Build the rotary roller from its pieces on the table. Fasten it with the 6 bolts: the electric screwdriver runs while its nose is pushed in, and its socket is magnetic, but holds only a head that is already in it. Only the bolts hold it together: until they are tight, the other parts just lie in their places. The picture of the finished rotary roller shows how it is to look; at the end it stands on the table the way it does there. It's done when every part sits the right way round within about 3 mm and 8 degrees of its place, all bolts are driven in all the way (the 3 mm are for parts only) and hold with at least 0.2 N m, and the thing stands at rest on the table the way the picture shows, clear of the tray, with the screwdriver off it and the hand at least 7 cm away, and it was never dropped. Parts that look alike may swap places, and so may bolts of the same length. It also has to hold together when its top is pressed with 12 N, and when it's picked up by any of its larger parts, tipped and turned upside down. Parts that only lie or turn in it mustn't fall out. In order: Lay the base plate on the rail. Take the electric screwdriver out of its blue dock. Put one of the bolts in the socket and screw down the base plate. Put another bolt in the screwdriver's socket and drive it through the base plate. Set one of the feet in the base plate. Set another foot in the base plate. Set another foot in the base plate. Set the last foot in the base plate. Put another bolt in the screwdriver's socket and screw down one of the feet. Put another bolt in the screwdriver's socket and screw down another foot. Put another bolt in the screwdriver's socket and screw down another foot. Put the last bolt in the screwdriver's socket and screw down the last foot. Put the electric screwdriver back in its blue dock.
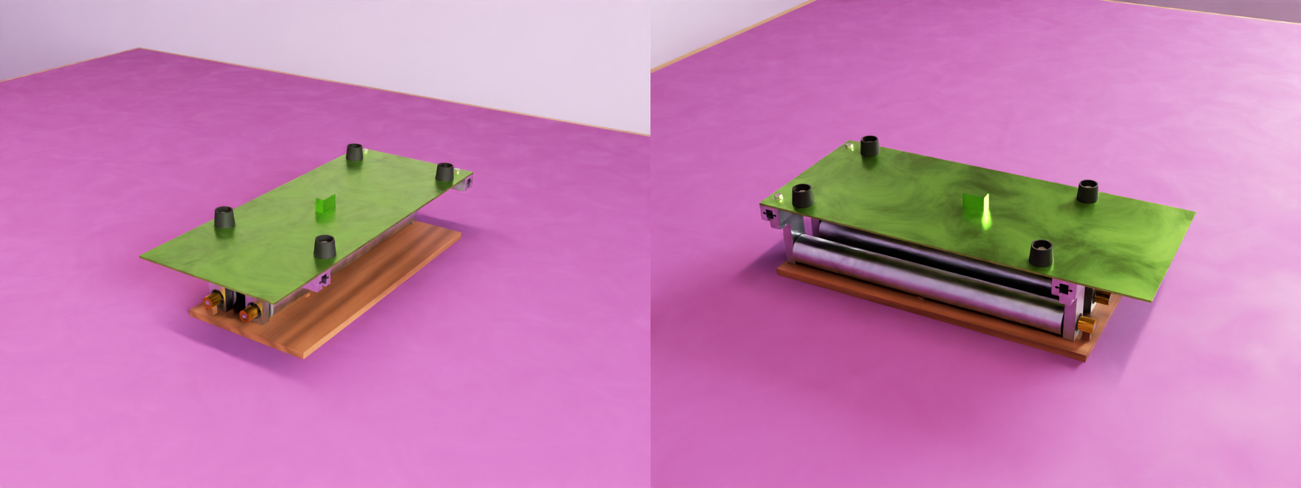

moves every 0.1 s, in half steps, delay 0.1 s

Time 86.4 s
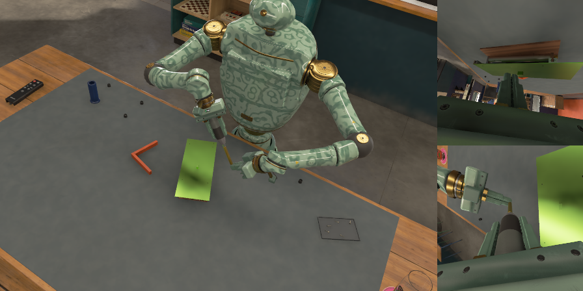C545 R528728492544584468411545495033e459714558 L542760480441566546438498422001e643706468

R502502500528552478500
R502502500530556477500
R502500500530558477500
R502500502530558477500
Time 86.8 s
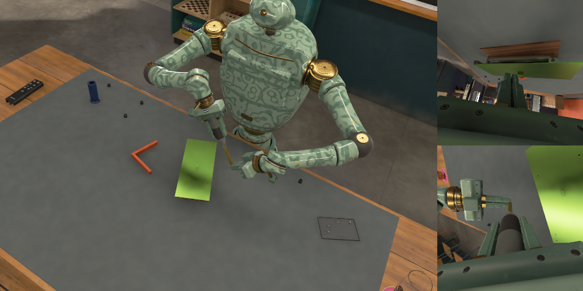C545 R528728491544584468420553527033e459712559 L542760480441566546438499422002e643706468

R501500504528556478500
R501500504526552480500e495494503
R502498502514524490500
R502498502500496502500
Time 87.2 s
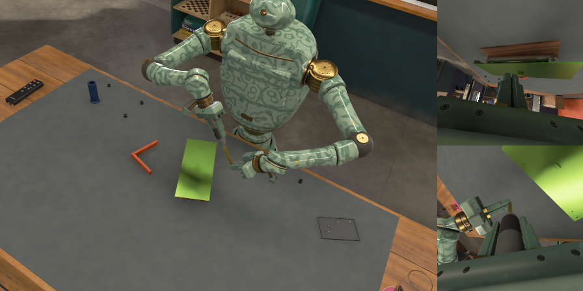C545 R527727490544583466448554566033e457709560 L542760480441566546438498422001e643706468

R502498502493488505500
R502500502
hold
hold
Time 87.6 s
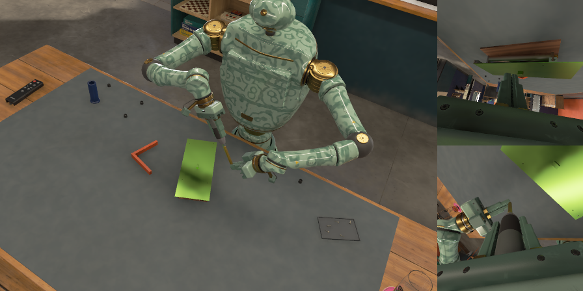C545 R528727490544583466446555564033e457710560 L542760480441566546438498422001e643706468

hold
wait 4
L500498502500500500517
hold
hold
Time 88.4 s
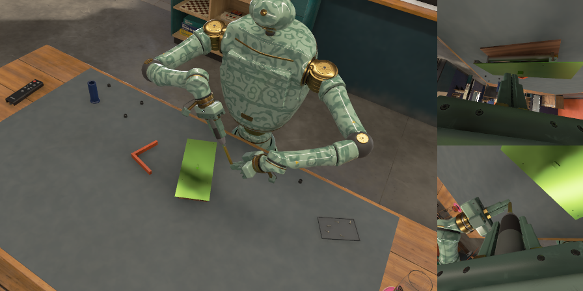C545 R528728490544583466446555564033e457710560 L542760480441566546438498422003e643706468

hold
hold
hold
hold
hold
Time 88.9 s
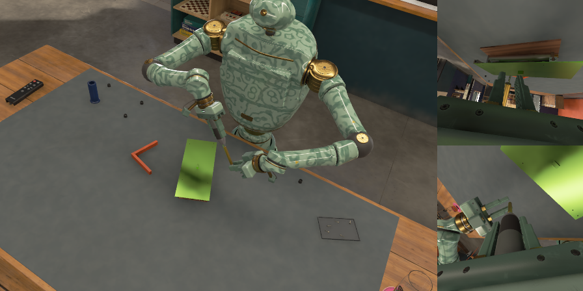C545 R528728490544583466445555564033e457710560 L541760480441566546438498422018e643706468

hold
hold
hold
hold
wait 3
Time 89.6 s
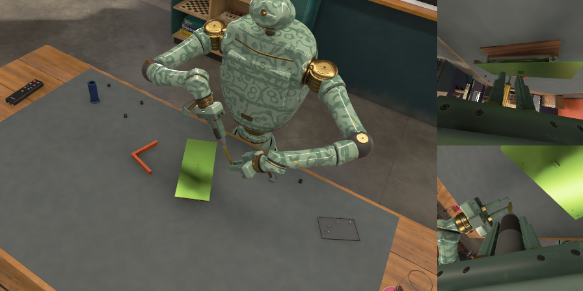C545 R528728490544583466445555564033e457710560 L541760480441566546438499422018e643706468

hold
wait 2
R500496502 L502502500
R497490504 L505508497
R493484505 L518514489500498498500
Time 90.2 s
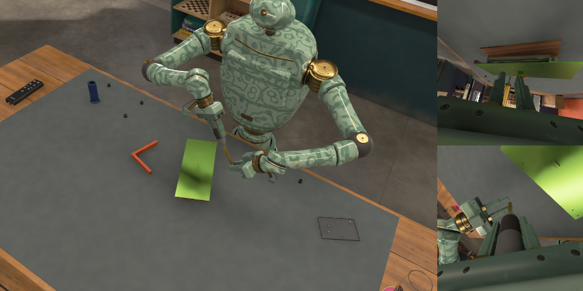C545 R528728490544583466446555564033e457710560 L542760480441566546438499422018e643706468

R491478509 L544516479500494490500
R489476516502498502500 L572518471499490482491
R489478531505496509500 L591520466498486475500
R491484545509492518500 L599522463499482471500
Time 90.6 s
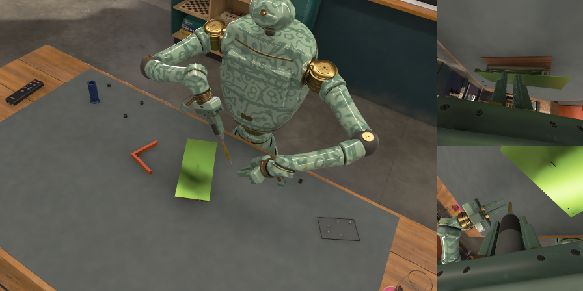C545 R525724493543584467444553564033e456707561 L552764475444571543442504419008e649705470

R493494558514488527500 L601520462499480469500
R493502566517484533500 L605516462499480469500
R497508568519482533500 L605514462497480471500
R499512571521482534500 L606516460495478471500
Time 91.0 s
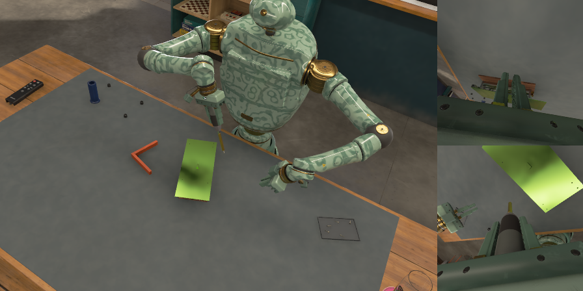C545 R524724504528594479430535562033e454697561 L574767468454582535456513411008e660700474

R499514569521482532500e513452480 L604520456495478471500
R500516563521484530500 L605520454495478471500e535482524
R504520551520486526500 L607520455495476471500
R504524539515488521500 L608520459492476472500
